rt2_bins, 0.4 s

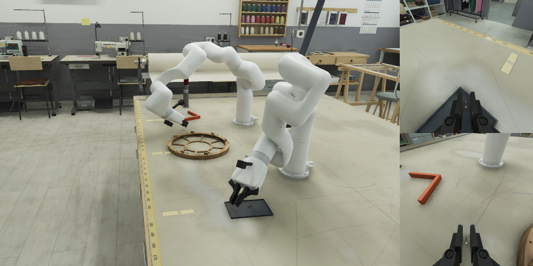R 447 -245 49, -70 -43 -58, -53 85 0, 12. L 394 561 50, 63 52 -58, 63 -77 0, 12. Camera 728 1462 645, -20 -91 -35, -98 21 2

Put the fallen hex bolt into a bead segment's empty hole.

0 128 128 127 128 128 126 221 128 128 128 128 128 128 220
